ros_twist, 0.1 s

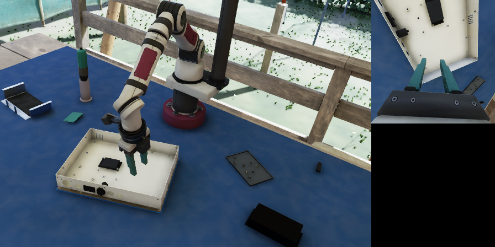R 416 107 101, -22 -4 -97, -98 4 22, 36. Camera 969 546 768, -71 -39 -58, -54 84 9

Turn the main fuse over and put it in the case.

twist: {linear: {x: -0.038, y: 0.208, z: -0.013}, angular: {x: -0.45, y: -0.16, z: -0.34}}
gripper: {position: 0.036}
